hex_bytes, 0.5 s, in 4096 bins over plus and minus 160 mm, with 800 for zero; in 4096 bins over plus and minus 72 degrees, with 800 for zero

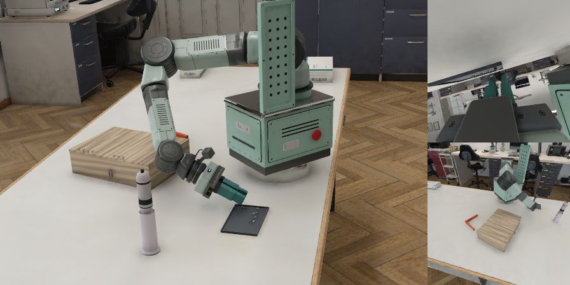R 36 731 1439, 86 47 -21, 30 -11 95, 13. Camera 772, -2 37 93, 100 5 0

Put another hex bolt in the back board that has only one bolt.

8B47E585A800800800DC1
